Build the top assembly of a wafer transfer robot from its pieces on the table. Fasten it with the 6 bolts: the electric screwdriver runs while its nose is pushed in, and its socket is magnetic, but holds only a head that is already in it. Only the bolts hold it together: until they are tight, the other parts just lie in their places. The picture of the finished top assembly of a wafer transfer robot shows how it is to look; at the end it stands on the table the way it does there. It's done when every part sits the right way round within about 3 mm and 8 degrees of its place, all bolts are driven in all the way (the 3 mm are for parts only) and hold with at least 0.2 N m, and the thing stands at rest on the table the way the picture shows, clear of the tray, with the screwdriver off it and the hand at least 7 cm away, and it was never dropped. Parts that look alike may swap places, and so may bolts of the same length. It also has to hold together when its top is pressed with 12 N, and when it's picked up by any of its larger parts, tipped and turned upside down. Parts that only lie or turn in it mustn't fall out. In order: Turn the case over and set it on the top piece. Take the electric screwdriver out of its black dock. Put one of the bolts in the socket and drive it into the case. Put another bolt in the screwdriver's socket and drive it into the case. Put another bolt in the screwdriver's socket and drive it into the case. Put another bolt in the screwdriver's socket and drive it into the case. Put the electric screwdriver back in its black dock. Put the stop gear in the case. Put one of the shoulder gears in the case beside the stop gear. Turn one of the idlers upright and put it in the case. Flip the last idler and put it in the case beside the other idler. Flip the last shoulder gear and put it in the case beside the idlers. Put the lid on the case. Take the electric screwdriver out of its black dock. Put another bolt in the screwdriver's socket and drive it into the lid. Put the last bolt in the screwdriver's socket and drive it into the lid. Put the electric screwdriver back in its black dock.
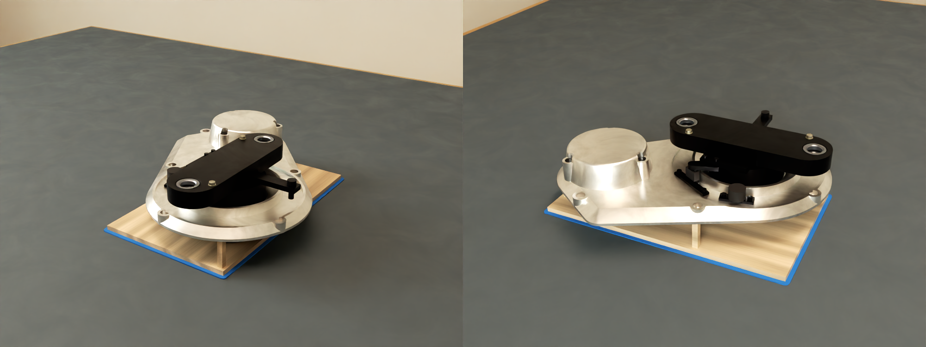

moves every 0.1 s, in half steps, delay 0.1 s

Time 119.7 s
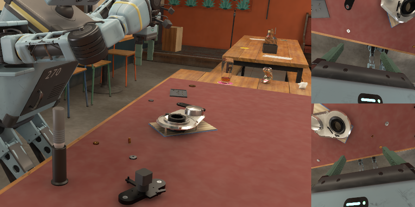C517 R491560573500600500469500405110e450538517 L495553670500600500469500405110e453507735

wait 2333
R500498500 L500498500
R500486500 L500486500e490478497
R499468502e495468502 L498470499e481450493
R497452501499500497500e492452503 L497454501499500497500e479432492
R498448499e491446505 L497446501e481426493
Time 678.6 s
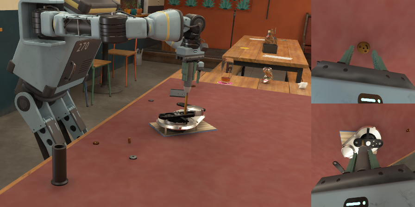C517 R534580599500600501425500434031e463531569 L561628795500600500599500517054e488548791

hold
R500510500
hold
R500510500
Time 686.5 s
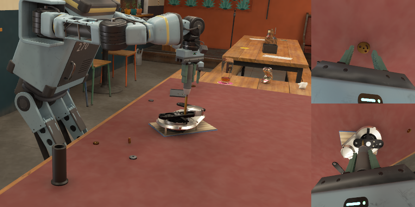C517 R534582599500600500425500434031e464536569 L561628795500600500599500517054e488548791

hold
hold
hold
hold
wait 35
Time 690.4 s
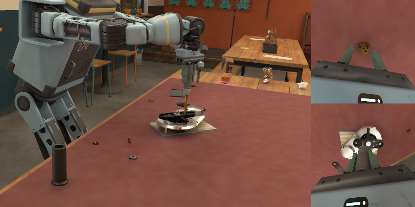C517 R534582599500600500425500434031e464536569 L561628795500600500599500517054e488548791

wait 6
R501512498
R501506498
R500498500
R500488500
R500474500
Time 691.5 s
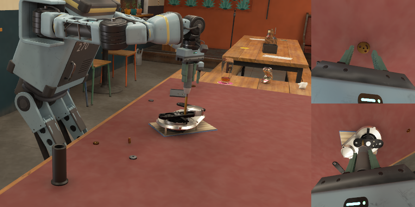C517 R534581599500600501425500434031e464536569 L561628795500600500599500517054e488548791

R497450496
R486442487
R466456461
R448470437e452488434
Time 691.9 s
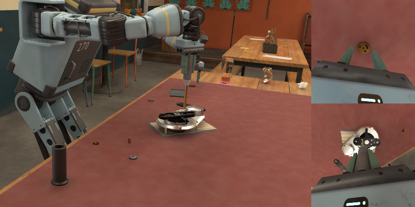C517 R532571597500600501425501434031e463532568 L561628795500600499599500517054e488548791

R439478424
R436480425
R436482425
R436482425e433490441
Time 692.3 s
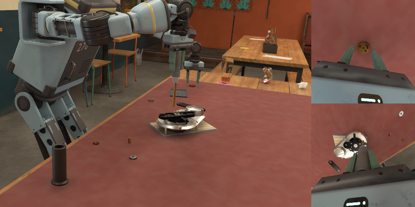C517 R519566581500600501425501434031e451531554 L561628794500600500599500516054e488548791

R437482423e427476445
R437482423
R436480425
R436486425e429496463
